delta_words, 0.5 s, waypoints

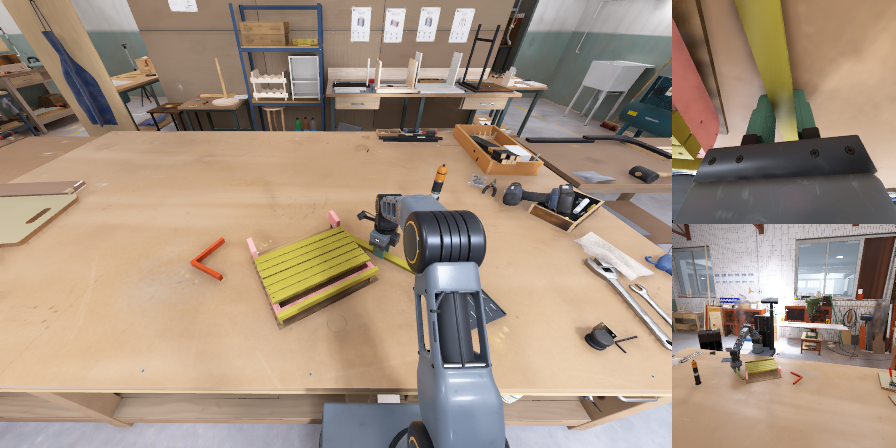R 154 603 574, 0 100 0, 60 0 80, 26. Base. Camera 1382, 0 65 76, 100 0 0

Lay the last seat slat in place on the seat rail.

R right 9 up 33 away 4 tipaway 0 close 26 B500500500
